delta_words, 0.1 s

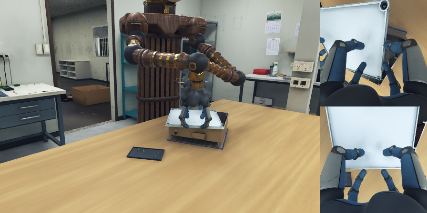R 165 312 967, 6 95 32, 61 22 -76, 83, tips 0 -49 179, 49 0 178, -2 53 179, -52 4 179. L 197 313 1210, -5 94 -34, -60 25 76, 82, tips 0 52 179, 50 0 179, 0 -49 179, -52 4 179. Base. Camera 1198, 0 25 97, 100 -1 0

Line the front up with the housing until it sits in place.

R right 2 away 8 tipaway 1 close 12t500500500i500500500m502497500r503496500 L down 1 near 9 tipnear 1 close 3t500498500i500500499m500501500r502496500 B500500500
